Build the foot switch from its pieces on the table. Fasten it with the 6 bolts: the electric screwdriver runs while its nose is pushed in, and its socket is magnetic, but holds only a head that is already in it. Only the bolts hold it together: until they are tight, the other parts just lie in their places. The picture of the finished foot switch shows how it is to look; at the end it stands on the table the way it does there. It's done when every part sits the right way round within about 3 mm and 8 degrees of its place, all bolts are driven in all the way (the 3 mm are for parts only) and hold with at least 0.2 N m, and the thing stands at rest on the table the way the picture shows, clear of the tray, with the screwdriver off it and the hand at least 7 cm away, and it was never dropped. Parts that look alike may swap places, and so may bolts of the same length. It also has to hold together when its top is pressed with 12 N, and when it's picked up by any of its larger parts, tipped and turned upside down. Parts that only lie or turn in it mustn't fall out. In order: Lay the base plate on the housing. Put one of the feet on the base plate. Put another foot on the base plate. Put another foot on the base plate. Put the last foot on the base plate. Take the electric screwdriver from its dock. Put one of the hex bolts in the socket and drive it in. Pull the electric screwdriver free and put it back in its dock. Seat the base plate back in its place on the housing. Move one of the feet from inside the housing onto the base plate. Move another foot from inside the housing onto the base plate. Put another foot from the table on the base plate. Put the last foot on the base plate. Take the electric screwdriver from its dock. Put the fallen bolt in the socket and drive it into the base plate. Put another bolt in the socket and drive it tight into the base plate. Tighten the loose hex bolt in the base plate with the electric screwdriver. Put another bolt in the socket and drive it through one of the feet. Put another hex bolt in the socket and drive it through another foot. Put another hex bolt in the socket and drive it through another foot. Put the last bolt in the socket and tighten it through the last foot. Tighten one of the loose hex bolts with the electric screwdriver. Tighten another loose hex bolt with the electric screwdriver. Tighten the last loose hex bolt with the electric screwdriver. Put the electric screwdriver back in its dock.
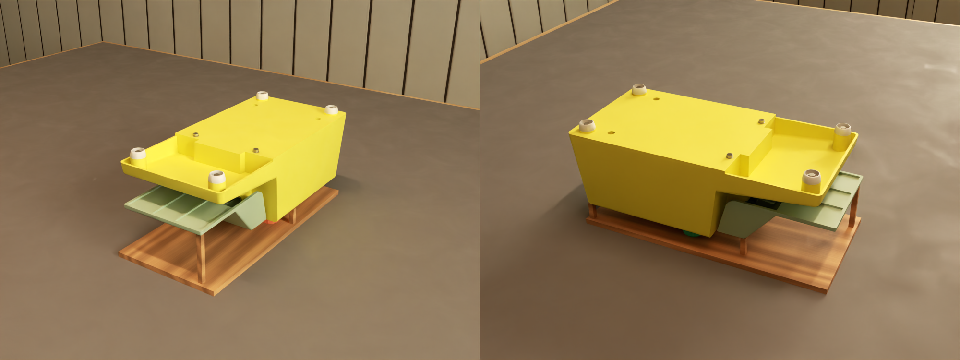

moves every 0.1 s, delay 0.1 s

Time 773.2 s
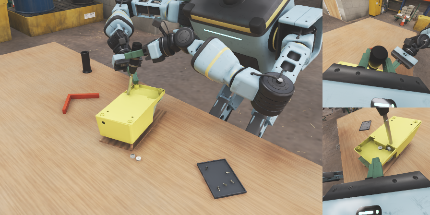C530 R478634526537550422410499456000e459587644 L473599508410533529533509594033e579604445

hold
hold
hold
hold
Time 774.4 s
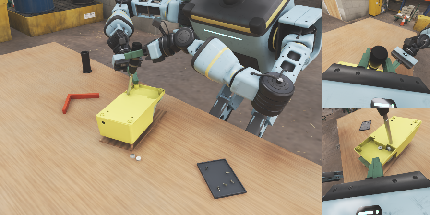C530 R478634526537550422410499456000e459587644 L473599508410533529533509594033e579604445

hold
L498501500498500499500
L497501502496500499500
L497501504495499499500
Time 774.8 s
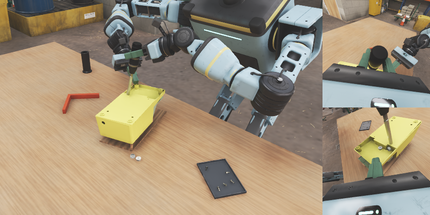C530 R478634526537550422410499456000e459587644 L473599508410533529534510594033e579603445

L497502504495499499500e493490502
R501510500 L497502505494499498500
L496502505494499498500
L496502505495500498500
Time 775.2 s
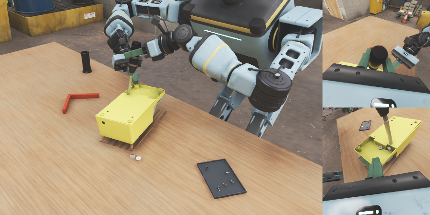C530 R478634526537550422410499457000e459588644 L473599510410536526533514593033e576600445

L496502504495500498500
L497501502
hold
hold
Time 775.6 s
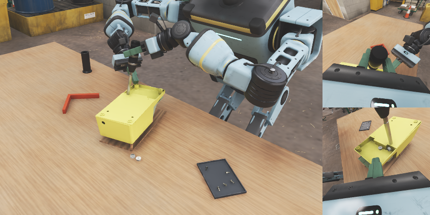C530 R478634526537549421410499457000e459588644 L472599513411539524533519592033e574598447

hold
hold
hold
hold
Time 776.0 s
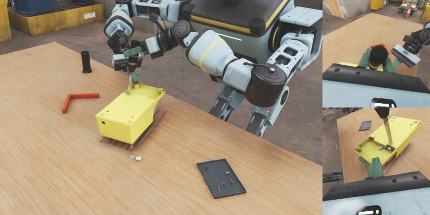C530 R478634526537549421410499456000e459588644 L472599513411540524533519592033e573598447

hold
hold
hold
hold
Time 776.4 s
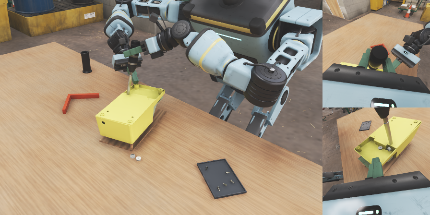C530 R478634526537549421410499457000e459588644 L472599513411539524533519592033e573598447

hold
hold
hold
hold
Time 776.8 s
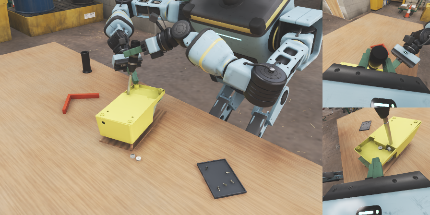C530 R478634526537549421410499457000e459588644 L472599513411539524533519592033e573598447

hold
hold
hold
hold
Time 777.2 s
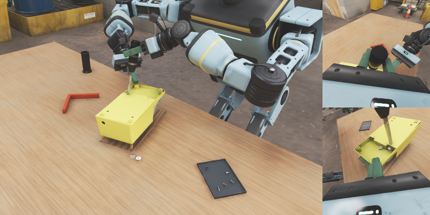C530 R478634526537549421410499456000e459588644 L472599513411539524533519592033e573598447

hold
hold
R500510500
hold
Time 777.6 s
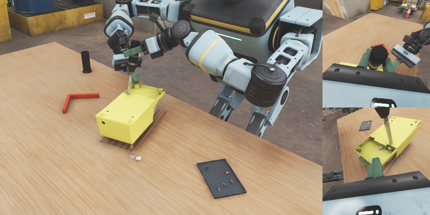C530 R478634526537549422410499456000e459588644 L472599513411539524533519592033e573598447

hold
hold
hold
hold
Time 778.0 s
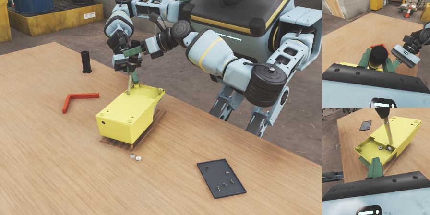C530 R478634526538549422410499456000e459588644 L472599513411540524533519592033e573598447

hold
hold
hold
hold
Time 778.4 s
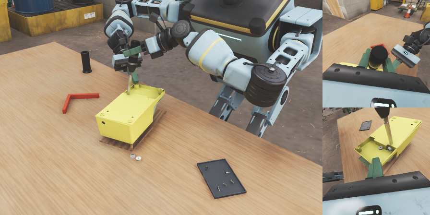C530 R478634526538549422410499456000e459588644 L472599513411539524533519592033e573598447

hold
hold
hold
hold
L497501498499499499500
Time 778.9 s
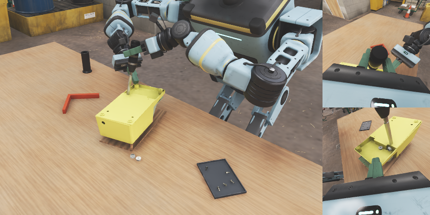C530 R478634526538549422410499456000e459588644 L472599513411539524533519592033e573598447

L495501500497499498500
L494502501496499497500
L494502501496499497500
R500511500 L494502501497499497500
